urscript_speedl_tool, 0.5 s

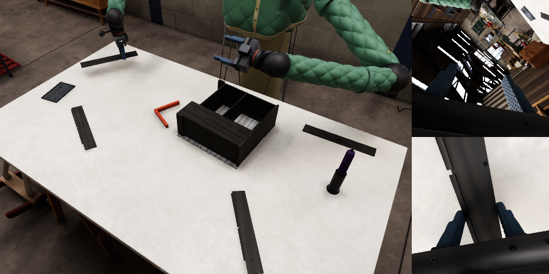R -466 928 1556, 2 100 -3, -40 4 92, 53. L 60 584 1023, -84 0 54, -46 50 -73, 76. Base. Camera 1758, 0 71 70, 100 0 0

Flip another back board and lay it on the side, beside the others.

speedl(in_tool([-0.055, -0.177, -0.101, 0.41, -0.19, -0.46]), a=5) # right
rq_move(152) # right
speedl(in_tool([0.000, 0.001, 0.000, 0.00, 0.00, 0.00]), a=5) # left
rq_move(79) # left
set_base([0.000, 0.000, 0.000])
